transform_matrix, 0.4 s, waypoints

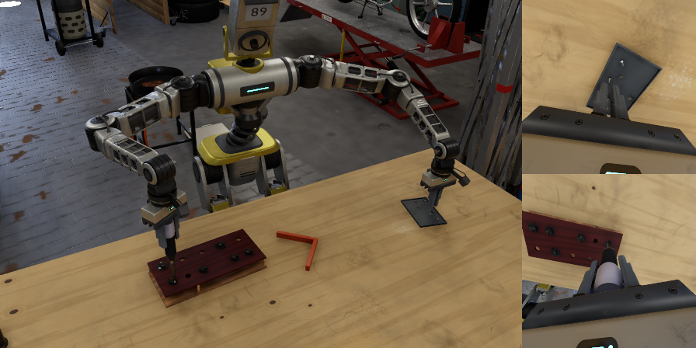R 458 -408 966, 0 1 -100, 50 -87 0, 34. L 460 491 801, -1 -1 -100, 1 -100 1, 7. Base. Camera 1428 -606 1794, -76 36 -55, 42 91 0
right matrix: 0.865 0.502 0.005 0.458 0.502 -0.865 0.006 -0.408 0.007 -0.003 -1.000 0.966; gripper: 0.034
left matrix: 1.000 0.007 -0.007 0.460 0.007 -1.000 -0.008 0.491 -0.007 0.008 -1.000 0.801; gripper: 0.007
base: 0.000 0.000 0.000

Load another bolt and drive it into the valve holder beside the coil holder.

right matrix: 0.865 0.502 0.005 0.458 0.502 -0.865 0.006 -0.408 0.007 -0.002 -1.000 0.967; gripper: 0.000
left matrix: 1.000 0.013 -0.005 0.460 0.013 -1.000 0.000 0.490 -0.005 0.000 -1.000 0.790; gripper: 0.009
